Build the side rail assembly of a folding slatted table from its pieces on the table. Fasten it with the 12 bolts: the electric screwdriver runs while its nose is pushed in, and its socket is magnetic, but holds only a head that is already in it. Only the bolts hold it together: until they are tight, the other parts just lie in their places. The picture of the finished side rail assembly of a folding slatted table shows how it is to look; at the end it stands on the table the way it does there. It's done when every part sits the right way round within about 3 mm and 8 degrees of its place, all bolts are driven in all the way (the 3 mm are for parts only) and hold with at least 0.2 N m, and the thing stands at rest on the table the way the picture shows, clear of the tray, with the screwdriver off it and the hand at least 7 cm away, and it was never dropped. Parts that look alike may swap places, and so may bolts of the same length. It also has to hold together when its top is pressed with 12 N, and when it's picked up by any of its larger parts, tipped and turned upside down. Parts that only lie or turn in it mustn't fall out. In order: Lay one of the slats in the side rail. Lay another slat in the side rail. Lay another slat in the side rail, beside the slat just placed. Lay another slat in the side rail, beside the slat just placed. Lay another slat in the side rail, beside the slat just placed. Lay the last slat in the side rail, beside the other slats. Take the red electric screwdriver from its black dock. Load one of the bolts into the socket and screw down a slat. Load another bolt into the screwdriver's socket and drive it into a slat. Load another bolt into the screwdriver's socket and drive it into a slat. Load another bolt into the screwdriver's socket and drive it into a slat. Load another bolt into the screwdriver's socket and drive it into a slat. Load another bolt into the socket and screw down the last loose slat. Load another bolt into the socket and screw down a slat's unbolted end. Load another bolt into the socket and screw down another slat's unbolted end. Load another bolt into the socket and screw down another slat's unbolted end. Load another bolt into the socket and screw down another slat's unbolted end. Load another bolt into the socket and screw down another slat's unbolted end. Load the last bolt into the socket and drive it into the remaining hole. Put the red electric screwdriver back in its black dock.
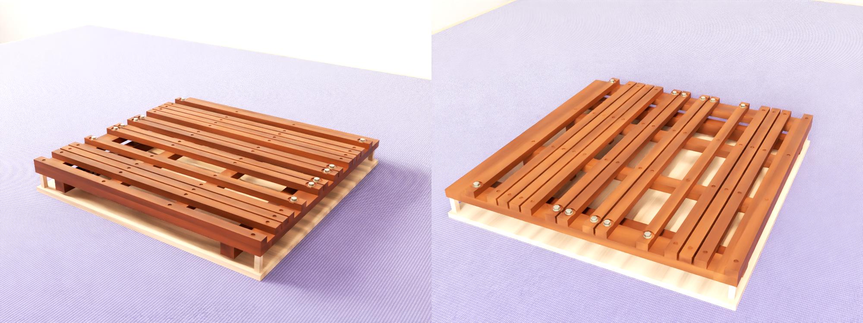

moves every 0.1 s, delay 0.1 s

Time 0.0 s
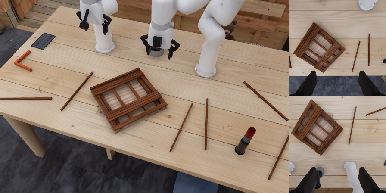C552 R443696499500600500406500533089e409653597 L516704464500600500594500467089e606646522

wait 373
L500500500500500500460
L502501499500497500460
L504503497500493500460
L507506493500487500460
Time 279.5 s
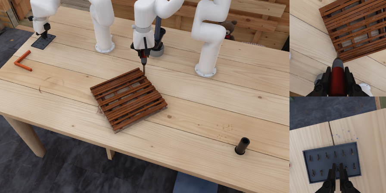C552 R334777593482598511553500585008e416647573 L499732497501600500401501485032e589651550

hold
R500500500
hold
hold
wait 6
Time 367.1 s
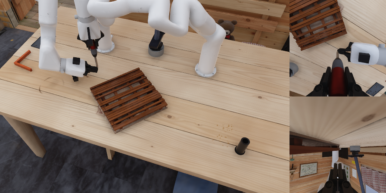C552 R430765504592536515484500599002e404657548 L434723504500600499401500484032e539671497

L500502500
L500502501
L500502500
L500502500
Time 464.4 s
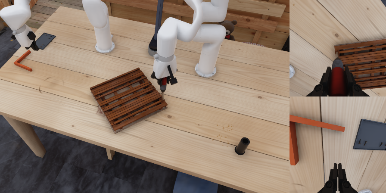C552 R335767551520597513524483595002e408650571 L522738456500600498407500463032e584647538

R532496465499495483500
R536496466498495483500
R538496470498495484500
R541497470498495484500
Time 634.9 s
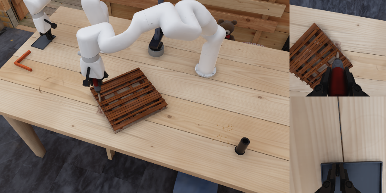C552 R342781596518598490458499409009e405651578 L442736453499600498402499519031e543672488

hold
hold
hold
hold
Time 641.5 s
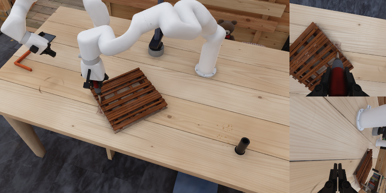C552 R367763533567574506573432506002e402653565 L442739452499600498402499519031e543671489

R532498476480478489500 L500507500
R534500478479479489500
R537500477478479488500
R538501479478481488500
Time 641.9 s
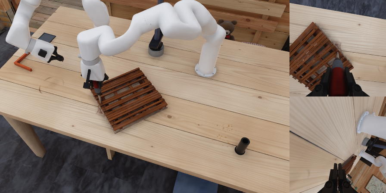C552 R381763523576564509552431550002e401654563 L442739452499600499402499519031e543672489

R540501478476481488500
R541502480476482488500 L500507500
R545502481475482488500
R546502483475484488500
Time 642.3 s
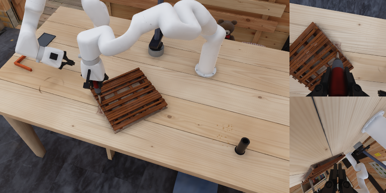C552 R399763513584553511521448583002e399655561 L442739452499600499402500519031e543672489

R546502484475485488500
R549503486475486487500 L501507500
R546503487476488489500
R539504490480490490500
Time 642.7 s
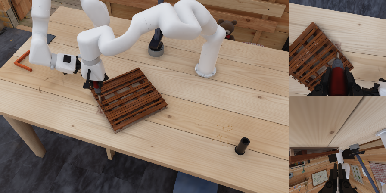C552 R419764507590541514494481598002e398657558 L442739452499600498402499519031e543672489

R528503492485494493500e493505498
R517502496492497496500
R507501498496499499500
L500507500
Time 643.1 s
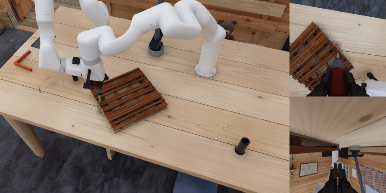C552 R430765504592536515484500599002e395659556 L442739452499600499402499519032e543672489

hold
R500500500
hold
hold
L500505500500499500500
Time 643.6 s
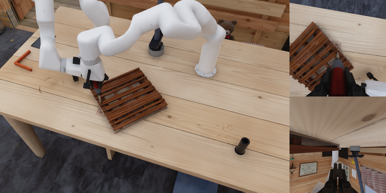C552 R431765504592536515484501599002e395659557 L442740452499600498402499519032e543672489

L500503500500498500500
L500500500500497501500
L501497500500496501500
L500495500
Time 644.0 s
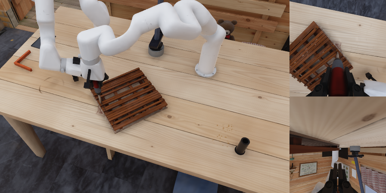C552 R431765504592536515484501599002e395659557 L442739452499600499401499516032e543672489

L500494500500499500500
L499492500
L499493501
hold
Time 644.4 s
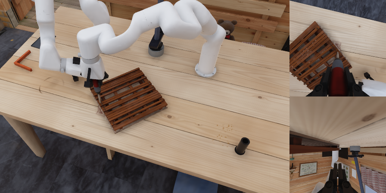C552 R431765504592536515484501599002e395659557 L441736452499600498401499514032e543671489

hold
hold
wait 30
L500498500
L500494501
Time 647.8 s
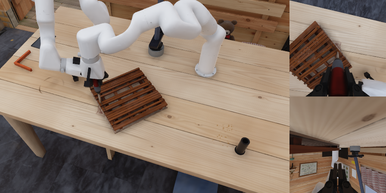C552 R431765504592536515484501599002e395659557 L442737453499600499401499514032e543671489

L500489503500499500500
L499487511500496500500
L497489521500493500500
L495490534500490500500
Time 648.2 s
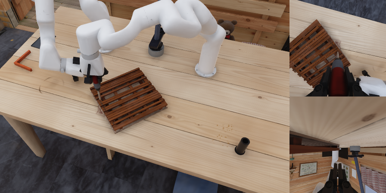C552 R431765504592536515484501599002e395659557 L441733456499600499401499510032e543670490

L493486543499486500500
L493485547499485500500
L494486548500484500500
L494486548501484500500
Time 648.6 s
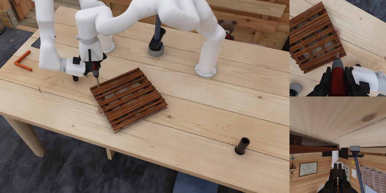C552 R431765504592536515484501599002e395659556 L438728474499600497401499490032e543666497

L493484549500484500500
L494485546500485500500
L495487543500486500500
L496490535500488500500
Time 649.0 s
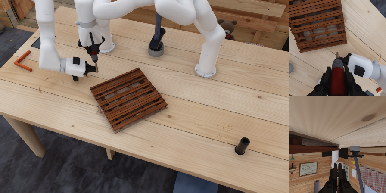C552 R431765504592536515484501599002e395659557 L436722495499600498406498466032e543664505

L496491527500492500500
L498495512500496499500
L499498504501498500500
L500499501
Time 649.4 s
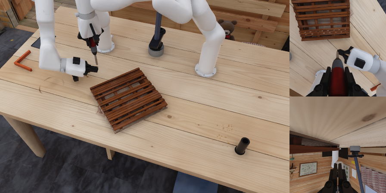C552 R431765504592536515484501599002e395659557 L434719504500600497410499456032e541665509

hold
hold
hold
hold
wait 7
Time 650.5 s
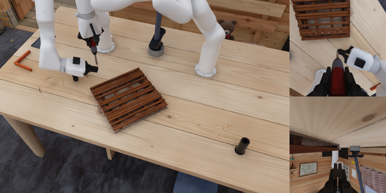C552 R431765504592536515484501599002e395659557 L434719504499600498410498456032e541665509

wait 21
L500500500
L500504500
L501508501
L501511502
L500509502
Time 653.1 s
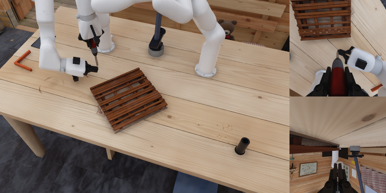C552 R431765504592536515484501599002e395659557 L435721504500600498410499456032e541665509

L500506500
L500503499
L500502499
L499502500
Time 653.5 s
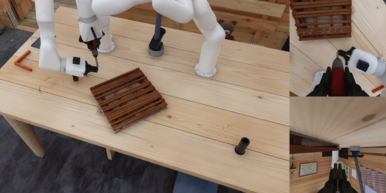C552 R431765504592536515484501599002e395659557 L435724504499600498410499456032e542664509

L499502500
L500502500
hold
hold
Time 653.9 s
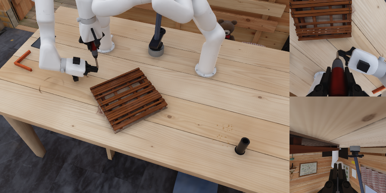C552 R431765504592536515484501599002e395659557 L434725504499600498410498456032e542664509

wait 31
R500500500500500500514
R500500500500500500506
hold
hold
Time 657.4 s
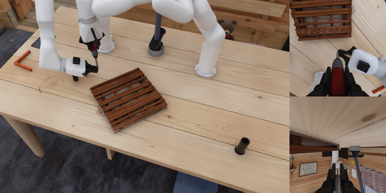C552 R431765504592536515484501599013e395659557 L435725504499600498410499456032e542664509

R498500499 L499497500
R493498499 L499491500
R488494498500500502500 L500487497
R485487497499500506500 L500488491
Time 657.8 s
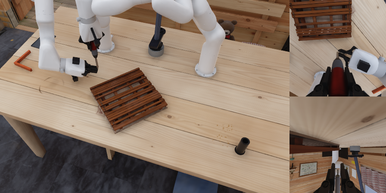C552 R429765504592536515484501599012e395659557 L434724504500600498410499456032e541665509

R482478496498499511528 L501496481
R476467496497500517500 L501504469
R472459496497500521500 L502510461
R469457497497500524500 L503512455
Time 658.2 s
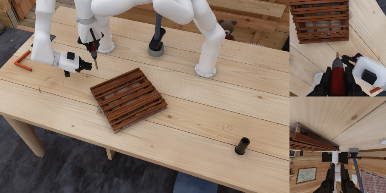C552 R421756502585551513484501599017e408651561 L435722497499600498410499456032e541665507

R469459499497499524500 L503512454
R466459499496500525500 L503514452
R467460501496500526500 L503514452
R467462501496500527500 L503511457
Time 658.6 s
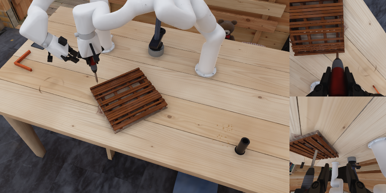C552 R407738502561578510484501599040e434645567 L436728477500600498410499456032e541668500

R467464502497499527500e545506507 L502508468
R468467502497499526500 L501504479499500500500
R470470503496500524500 L501502488
R474477504497500521500
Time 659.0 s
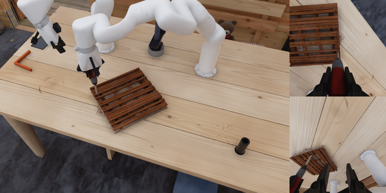C552 R393722502526597504483500599040e454647571 L437732462500600498410499456032e539672495

R480484503498500517500
R488492502499500510500
R493496501499500505500
hold
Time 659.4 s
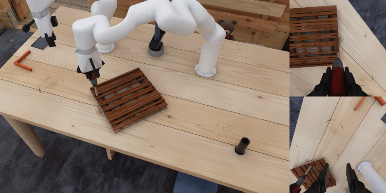C552 R384714503502600501484500599040e464650573 L437732461500600497410499456032e539672495

R500500500500500501500
L500499500
hold
hold
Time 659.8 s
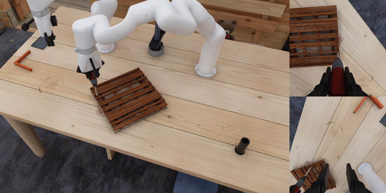C552 R384714503500600500484500599040e464651573 L437732461500600497410499456032e539672495

hold
hold
hold
hold
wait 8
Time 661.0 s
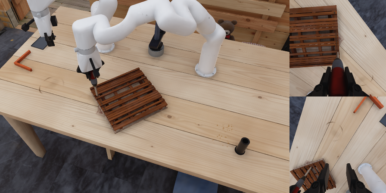C552 R384714503500600500484500599040e464651573 L437732461500600497410499456032e539672495

hold
hold
hold
hold
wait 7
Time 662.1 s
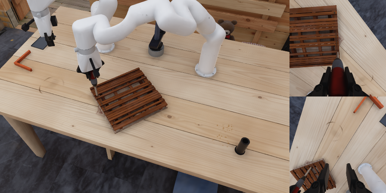C552 R384714503500600500484500599040e464651573 L437732461500600497410499456032e539672495

hold
hold
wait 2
L500501500
L500503500501500500500
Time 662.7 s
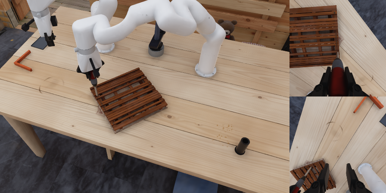C552 R384714503500600500484500599040e464651573 L437732461500600497410499456032e539672495

L500505500
L500504500
L500503501
L500502500
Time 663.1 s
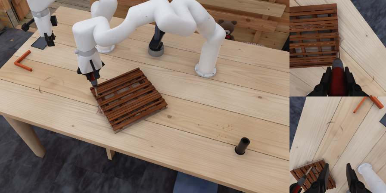C552 R384714503500600500484500599040e464651573 L437735461500600498410499456032e539672495

L500501499
L500501499
L500502500
hold
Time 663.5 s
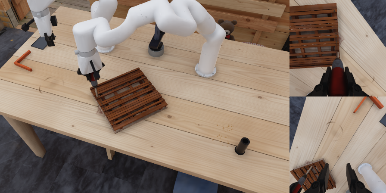C552 R384714503500600500484500599040e464651573 L437736461500600498410499456032e539672495

hold
hold
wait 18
L500501500
L500503500
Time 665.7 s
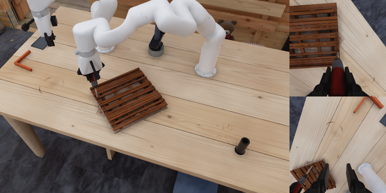C552 R384714503500600500484500599040e464651573 L437736461500600498410499456032e539672495

L500504500
L500503500
L500502500
L500503500
L500505500
L500506500
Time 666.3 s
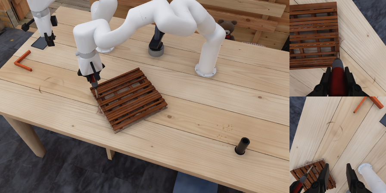C552 R384714503500600500484500599040e464651573 L437737461500600498410499456032e539672495

L500506500
hold
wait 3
L500506500
hold
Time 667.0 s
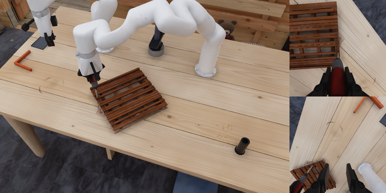C552 R384714503500600500484500599040e464651573 L437738461500600498410499456032e539672495

L500507500
hold
hold
hold
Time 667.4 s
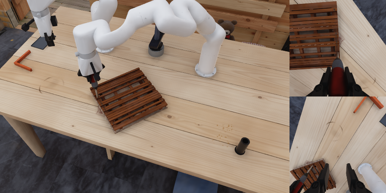C552 R384714503500600500484500599040e464651573 L437738461500600498410499456032e539673494

L500507500
hold
hold
hold
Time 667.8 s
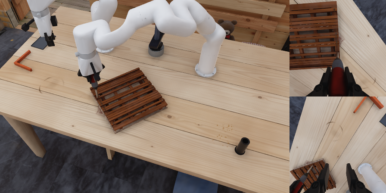C552 R384714503500600500484500599040e464651573 L437738461500600498410499456032e539673494

L500507500
hold
hold
hold
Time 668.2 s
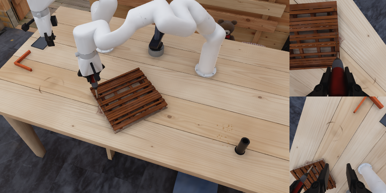C552 R384714503500600500484500599040e464651573 L437738461500600498410499456032e539673494

hold
L500507500
hold
hold
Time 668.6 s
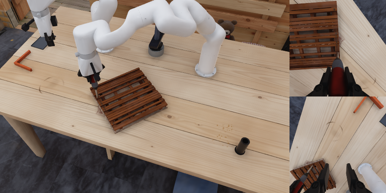C552 R384714503500600500484500599040e464651573 L437739461500600498410499456032e539673494

hold
L500507500
hold
hold
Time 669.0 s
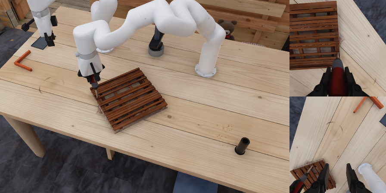C552 R384714503500600500484500599040e464651573 L437739461500600498410499456032e539673494

L500507500
hold
hold
L500507500
